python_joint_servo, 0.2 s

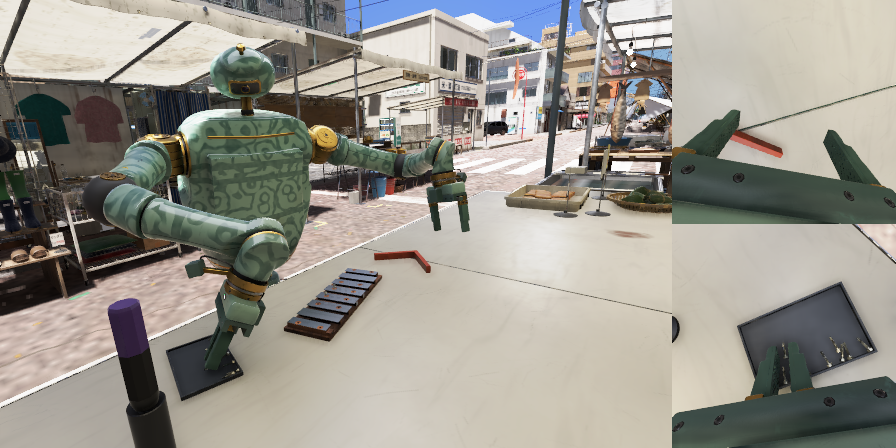R joints 92 28 -99 76 113 -126 15, 566 -276 22, -9 -49 -86, -98 18 0, 13. L joints 48 67 -29 109 106 -114 -35, 504 412 103, 21 0 -98, 96 -18 20, 105. Torso joints 225. Base. Camera 1112 -370 374, -81 53 -25, 56 83 -5
right.servo_j([1.610, 0.496, -1.722, 1.334, 1.973, -2.191, 0.262])
right.gripper.move(0.013)
left.servo_j([0.846, 1.172, -0.506, 1.894, 1.858, -1.982, -0.604])
left.gripper.move(0.105)
torso.move(0.225)
base.move(0.000, 0.000, 0.000)

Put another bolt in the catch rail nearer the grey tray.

right.servo_j([1.615, 0.481, -1.738, 1.323, 1.984, -2.211, 0.278])
left.servo_j([0.846, 1.172, -0.506, 1.893, 1.857, -1.982, -0.605])
